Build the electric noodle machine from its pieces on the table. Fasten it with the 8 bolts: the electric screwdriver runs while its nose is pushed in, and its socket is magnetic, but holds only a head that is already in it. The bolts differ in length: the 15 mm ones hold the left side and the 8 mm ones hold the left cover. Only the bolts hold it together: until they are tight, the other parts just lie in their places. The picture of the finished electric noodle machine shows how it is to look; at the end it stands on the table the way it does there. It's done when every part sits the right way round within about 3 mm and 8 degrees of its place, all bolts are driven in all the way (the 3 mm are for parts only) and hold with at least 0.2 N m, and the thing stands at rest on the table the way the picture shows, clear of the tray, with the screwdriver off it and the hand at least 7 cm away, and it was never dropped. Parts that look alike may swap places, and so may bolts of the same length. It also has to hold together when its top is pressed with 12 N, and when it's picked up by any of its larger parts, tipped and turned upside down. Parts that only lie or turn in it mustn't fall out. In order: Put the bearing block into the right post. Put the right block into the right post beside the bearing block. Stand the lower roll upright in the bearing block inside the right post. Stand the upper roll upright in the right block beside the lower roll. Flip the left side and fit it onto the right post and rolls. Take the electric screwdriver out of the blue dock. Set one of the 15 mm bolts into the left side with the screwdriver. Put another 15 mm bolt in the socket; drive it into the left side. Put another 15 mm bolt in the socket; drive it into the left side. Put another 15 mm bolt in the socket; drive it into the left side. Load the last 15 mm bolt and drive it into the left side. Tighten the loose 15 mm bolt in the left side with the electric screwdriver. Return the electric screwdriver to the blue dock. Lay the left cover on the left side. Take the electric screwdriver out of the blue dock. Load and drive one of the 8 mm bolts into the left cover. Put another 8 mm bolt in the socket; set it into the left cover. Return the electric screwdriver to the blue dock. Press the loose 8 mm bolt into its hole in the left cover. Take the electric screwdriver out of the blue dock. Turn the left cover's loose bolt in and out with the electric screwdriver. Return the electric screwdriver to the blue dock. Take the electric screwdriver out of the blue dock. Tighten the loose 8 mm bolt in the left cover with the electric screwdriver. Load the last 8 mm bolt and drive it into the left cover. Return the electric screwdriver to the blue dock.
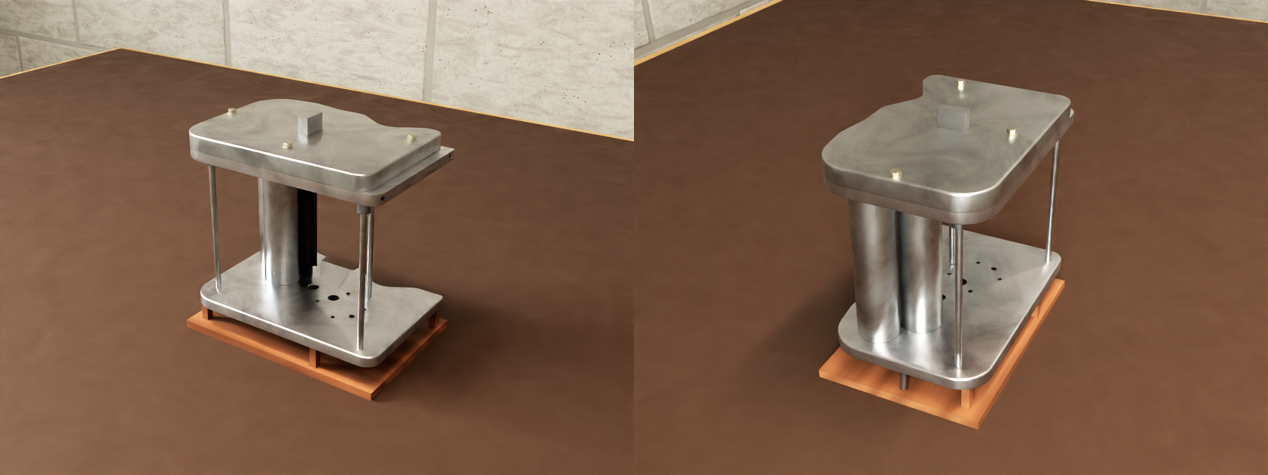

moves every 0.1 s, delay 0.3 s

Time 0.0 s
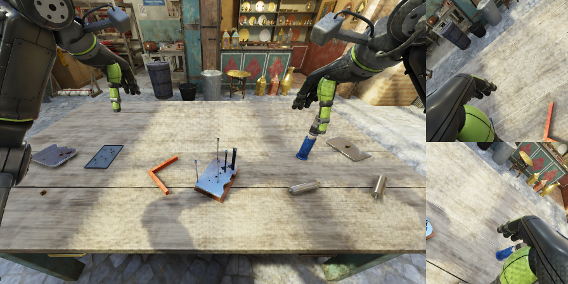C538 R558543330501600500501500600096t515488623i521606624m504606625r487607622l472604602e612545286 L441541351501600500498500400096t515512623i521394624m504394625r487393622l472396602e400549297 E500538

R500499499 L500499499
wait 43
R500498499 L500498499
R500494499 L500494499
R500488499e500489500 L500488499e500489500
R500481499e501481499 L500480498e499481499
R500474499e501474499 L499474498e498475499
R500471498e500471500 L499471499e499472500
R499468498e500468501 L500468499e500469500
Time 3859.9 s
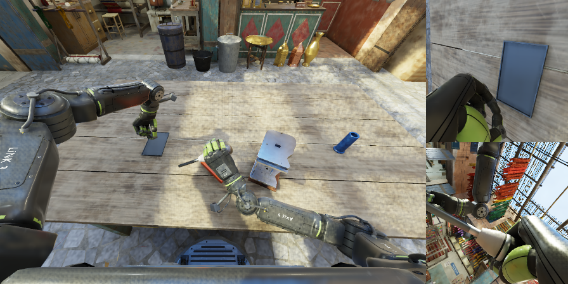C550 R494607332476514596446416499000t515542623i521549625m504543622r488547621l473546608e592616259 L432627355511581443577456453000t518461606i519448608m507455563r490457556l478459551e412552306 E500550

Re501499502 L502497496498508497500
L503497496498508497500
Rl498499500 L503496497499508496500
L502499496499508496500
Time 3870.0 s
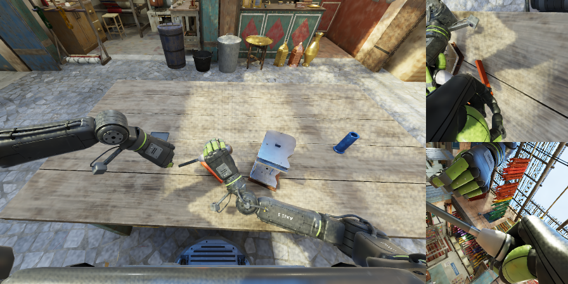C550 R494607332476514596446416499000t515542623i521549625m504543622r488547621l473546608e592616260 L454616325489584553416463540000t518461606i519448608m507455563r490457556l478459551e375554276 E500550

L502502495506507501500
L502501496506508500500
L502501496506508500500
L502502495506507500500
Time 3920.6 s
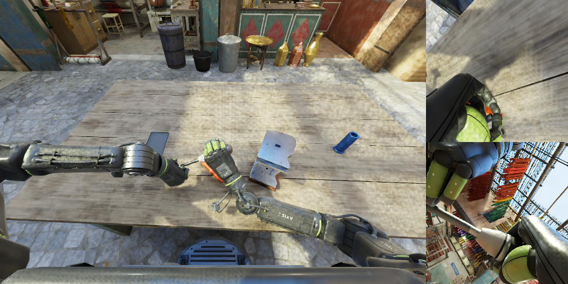C550 R494607332476514596446416499000t515542623i521548625m504543622r488547621l473547607e592616260 L466626322515556582467425557000t517461606i519448608m507455563r490458556l478459551e383562285 E500550

L498501499506511491500
L498501500506511491500
L498500500506510492500
L498500500505509494500
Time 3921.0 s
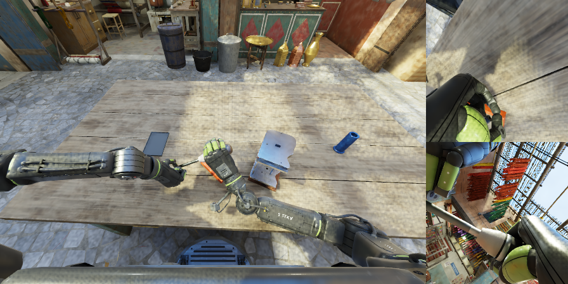C550 R494607332476514596446416499000t515542623i521548625m504543622r488547621l473547608e592616260 L465626322528549583467424556000t517461606i519448608m507455563r490458556l478459551e378562279 E500550

L498500500504506495500
hold
hold
Rl499498500
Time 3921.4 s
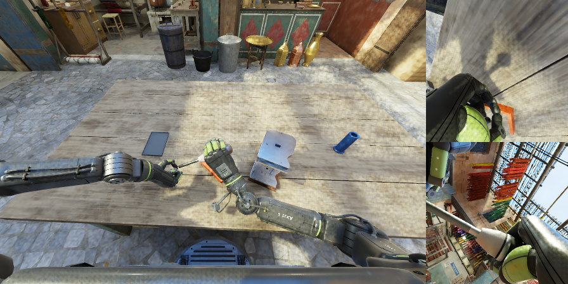C550 R494607332476514596446416499000t515542623i521548625m504543622r488547621l473547608e592616260 L465626323544538581466423555000t517461606i519448608m507455563r490458556l478459551e373562271 E500550

hold
L501499499
hold
Lt501497498
L501498499
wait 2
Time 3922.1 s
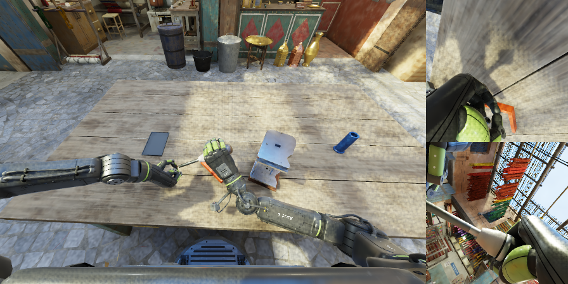C550 R494607332476514596446416499000t515542623i521548625m504543622r488547621l473547608e592616260 L465626323546537581466423554000t517461606i519448608m507455563r490458556l478459551e373562269 E500550

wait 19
Rl500498499
hold
hold
hold
Rl499499500
hold
Rl498499500
hold
hold
hold
hold
hold
hold
hold
hold
hold
hold
hold
hold
hold
hold
hold
Rl499498499
hold
hold
hold
hold
hold
hold
hold
Li501505496
hold
hold
Rl498499500
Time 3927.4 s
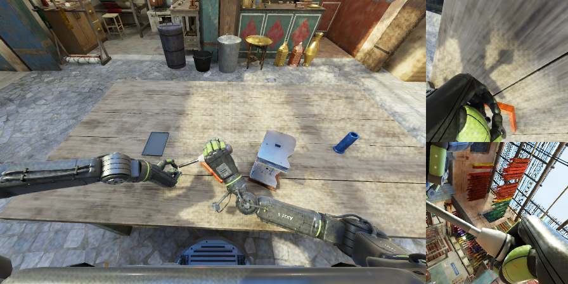C550 R494607332476514596446416499000t515542623i521548625m504543622r488547621l473546607e592616260 L465626323546537581466423554000t517461606i519449608m507455563r490458556l478459551e373562270 E500550

hold
hold
hold
hold
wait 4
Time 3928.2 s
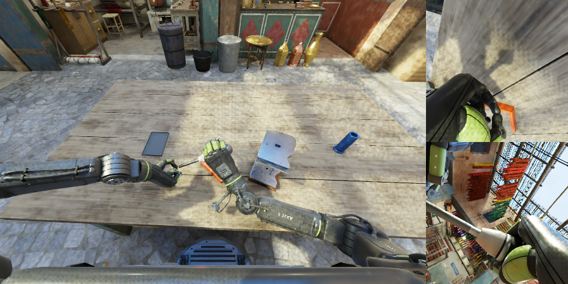C550 R494607332476514596446416499000t515542623i521548625m504543622r488547621l473547608e592616260 L465626323546537581466423554000t518461606i519449608m507455563r490458556l478459551e373562270 E500550

hold
hold
hold
hold
hold
hold
hold
Rl499498500
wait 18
Rl500498499
hold
hold
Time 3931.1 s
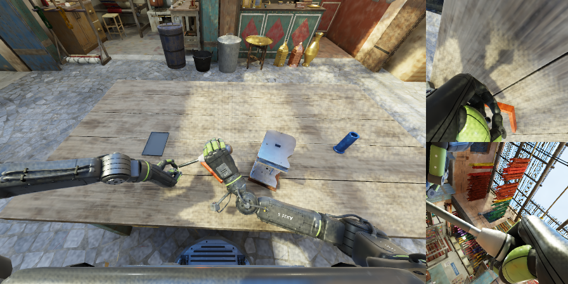C550 R494607332476514596446416499000t515542623i521548625m504543622r488547621l473546607e592616260 L465626323546537581466423554000t518461606i519449608m507455563r490458556l478459551e373562270 E500550

hold
Rl499499500
hold
Rl498499500
hold
Lt500497499
hold
hold
hold
hold
Rl499498499
hold
hold
hold
hold
hold
hold
hold
hold
hold
hold
hold
hold
hold
hold
Rl498499500
hold
hold
hold
hold
hold
hold
hold
hold
hold
hold
hold
hold
hold
hold
hold
hold
Rl499498500
hold
hold
hold
hold
hold
hold
hold
hold
hold
hold
hold
Rl500498499
hold
hold
hold
Rl499499500
hold
hold
hold
hold
hold
Rl499498499
hold
hold
hold
Rl498499500
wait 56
L501499499500501500500
L502498497501502499500
L503497495502503497500
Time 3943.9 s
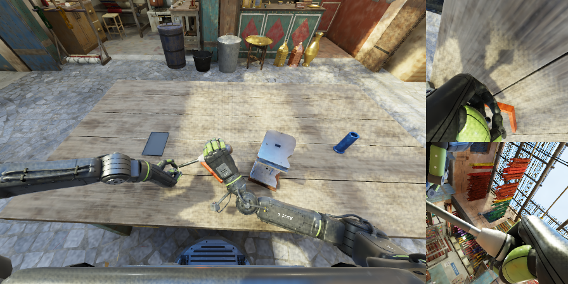C550 R494607332476514596446416499000t515542623i521548625m504543622r488547621l473547608e592616260 L465626323546537581466423554000t518461606i519449608m507455563r490458556l478459551e373562270 E500550

L504497495
L504498497
hold
hold
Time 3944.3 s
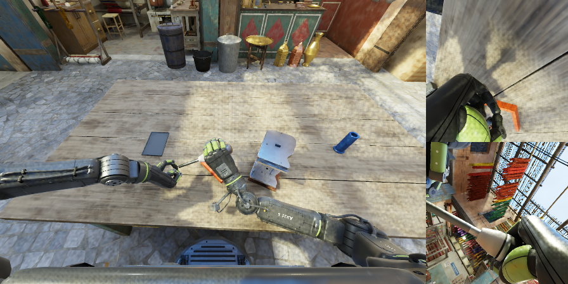C550 R494607332476514596446416499000t515542623i521548625m504543622r488547621l473547608e592616260 L465626322549535580465423554000t518461606i519449608m507455563r490458556l478459551e372562269 E500550

Rl499498499
hold
hold
Rl499499500
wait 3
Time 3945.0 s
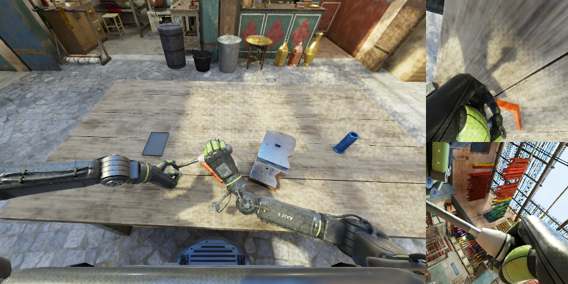C550 R494607332476514596446416499000t515542623i521548625m504543622r488547621l473547608e592616260 L466626321549534580465424554000t518461606i519449608m507455563r490458556l478459551e372562269 E500550

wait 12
L502498499
hold
L502498499
L502498499
L502498500
L501498500
hold
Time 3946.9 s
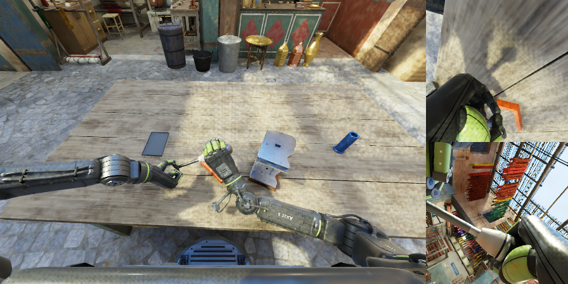C550 R494607332476514596446416499000t515542623i521548625m504543622r488547621l473547608e592616260 L467625321549534580465424554000t518461606i519449608m507455563r490458556l478459551e372562269 E500550

L501499500
hold
L502500500
hold
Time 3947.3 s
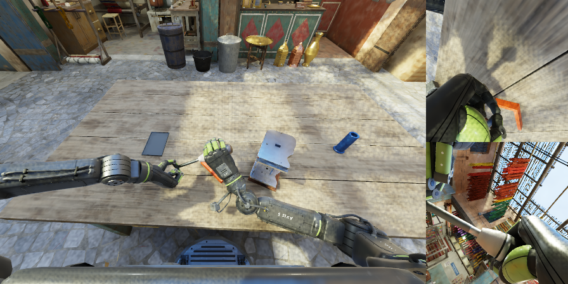C550 R494607332476514596446416499000t515542623i521548625m504543622r488547621l473546607e592616260 L467625322549534580465424554000t518461606i519449608m507455563r490458556l478459551e373562269 E500550

L501499500
Rl498498500 Lt500498500i501504497m500500501
Lr500500501l501500501
Lm500500502
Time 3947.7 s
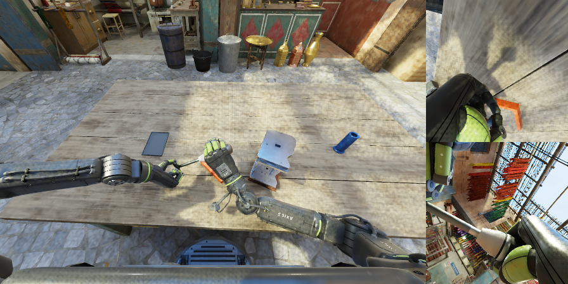C550 R494607332476514596446416499000t515542623i521548625m504543622r488547621l473546608e592616260 L467625322549534580465424554000t518461606i519449608m507455563r490458556l478459551e373562270 E500550

Rl499498499 Lt500497499
Lr500500501
hold
hold
hold
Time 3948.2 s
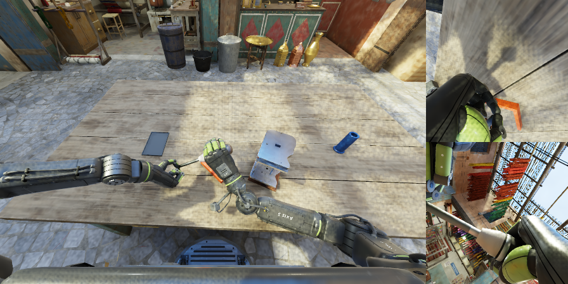C550 R494607332476514596446416499000t515542623i521548625m504543622r488547621l473546607e592616260 L467625322549534580465424554000t518461606i519449608m507455565r490458558l479459552e373562270 E500550

hold
hold
hold
hold
hold
hold
hold
hold
hold
hold
hold
hold
hold
hold
hold
hold
Rl498499500
hold
hold
hold
hold
hold
hold
hold
hold
hold
hold
hold
Rl499498500
hold
hold
hold
hold
hold
hold
Rl500498499
hold
hold
hold
hold
hold
hold
Rl499499500
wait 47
Lt501497499
hold
hold
Lt500497499
hold
Lt500496499
